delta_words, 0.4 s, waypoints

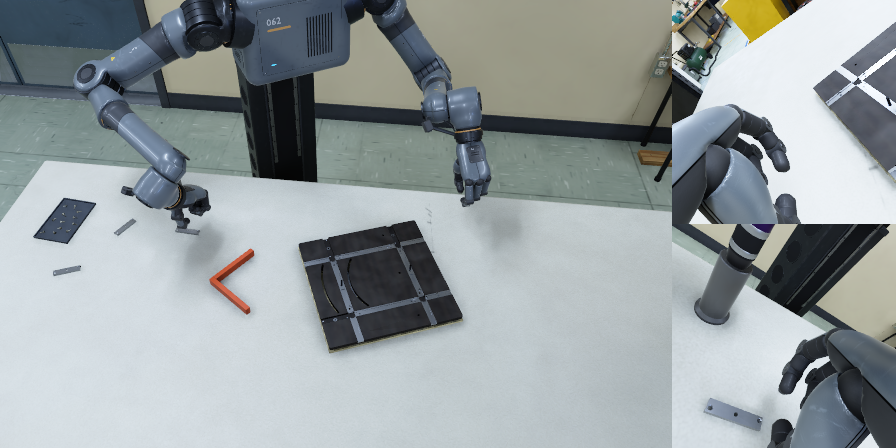R -364 1027 989, 0 100 -1, 40 1 92, 12, tips 17 27 107, 26 67 109, 6 44 75, -13 40 67. L 304 946 981, 0 100 0, -26 1 97, 10, tips 17 -28 108, 26 -65 109, 6 -44 75, -13 -40 67. Base. Camera 1087, 0 73 69, 100 0 0

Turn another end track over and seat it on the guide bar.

R left 14 down 29 away 11 tipaway 1 ccw 3t500500501i500500500m500500500r500500500 L right 0 open 1t500501500i500500499m500500500r500500499
